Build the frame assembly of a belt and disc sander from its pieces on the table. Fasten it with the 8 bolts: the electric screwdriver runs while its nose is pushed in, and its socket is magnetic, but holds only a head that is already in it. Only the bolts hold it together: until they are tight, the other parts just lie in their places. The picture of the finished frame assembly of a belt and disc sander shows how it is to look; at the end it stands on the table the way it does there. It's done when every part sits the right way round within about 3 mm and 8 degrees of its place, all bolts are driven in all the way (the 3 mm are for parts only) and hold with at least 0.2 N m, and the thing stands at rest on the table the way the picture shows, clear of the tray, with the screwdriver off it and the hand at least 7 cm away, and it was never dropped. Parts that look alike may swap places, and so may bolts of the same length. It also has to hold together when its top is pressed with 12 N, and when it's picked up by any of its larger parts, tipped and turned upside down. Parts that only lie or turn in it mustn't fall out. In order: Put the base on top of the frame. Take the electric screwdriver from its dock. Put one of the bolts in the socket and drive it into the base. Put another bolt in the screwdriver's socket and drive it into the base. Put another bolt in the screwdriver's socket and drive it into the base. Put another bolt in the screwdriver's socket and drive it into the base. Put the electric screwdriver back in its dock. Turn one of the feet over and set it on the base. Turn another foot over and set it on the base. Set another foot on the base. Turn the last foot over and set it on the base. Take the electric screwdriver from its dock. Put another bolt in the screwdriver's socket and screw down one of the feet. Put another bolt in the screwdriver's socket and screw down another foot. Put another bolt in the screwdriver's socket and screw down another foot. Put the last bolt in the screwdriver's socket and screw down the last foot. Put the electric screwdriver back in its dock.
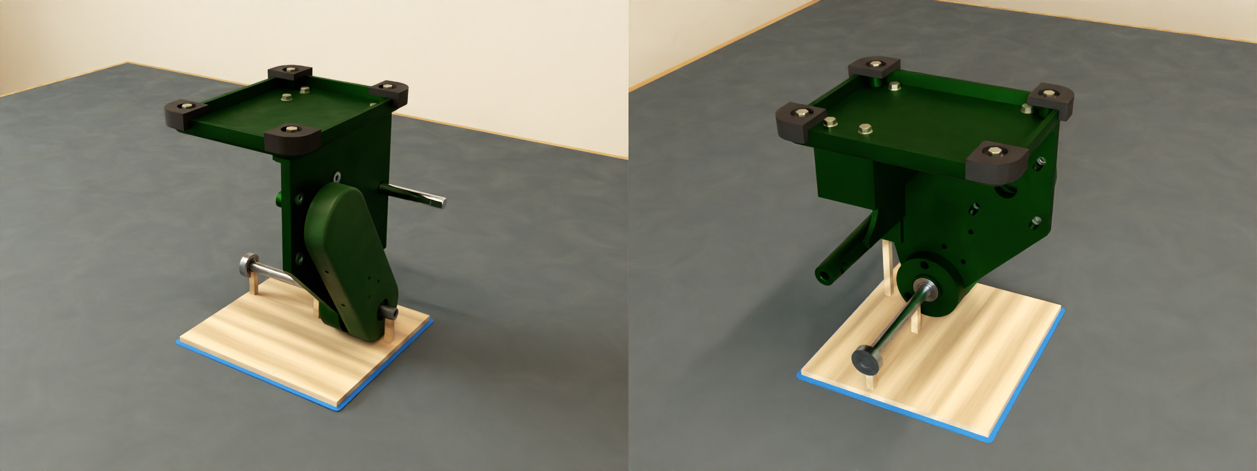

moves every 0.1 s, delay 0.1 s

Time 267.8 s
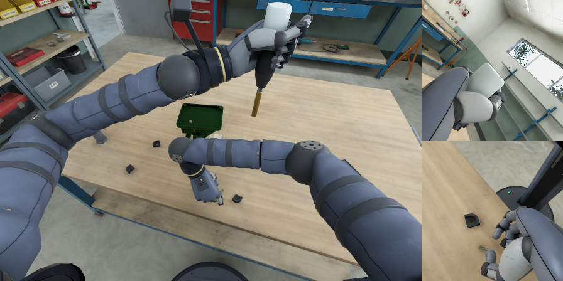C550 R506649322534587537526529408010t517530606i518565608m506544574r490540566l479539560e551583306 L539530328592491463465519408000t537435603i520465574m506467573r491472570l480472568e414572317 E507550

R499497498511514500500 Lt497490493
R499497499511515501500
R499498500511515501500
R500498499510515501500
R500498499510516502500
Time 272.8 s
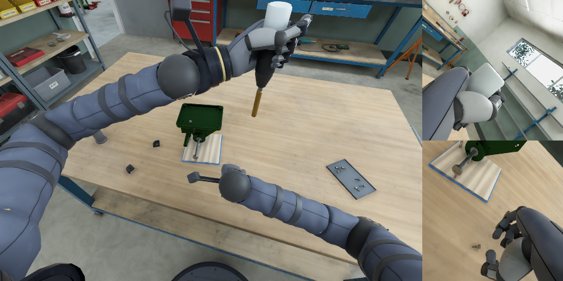C550 R511647323494600496519505598010t517530606i518565608m506544574r490540566l479539560e584613275 L539530328592491463465519408000t537435602i520465574m506467573r491472570l480472568e414572317 E507550

R501503498506515508500
R501503498506515508500
R502506499505514506500 Lt497491494
R501509499504511505500
R500511499502506503500
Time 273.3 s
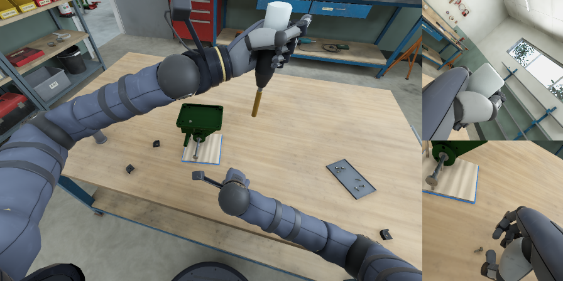C550 R511650323480597511547500588010t517530606i518565608m506544574r490540566l479539560e583620265 L539530328592491463465519408000t537435602i520465574m506467573r491472570l479472568e414572317 E507550

R500512499e501501497
R500508499 Lt497491495l499488480
hold
R500500500
hold
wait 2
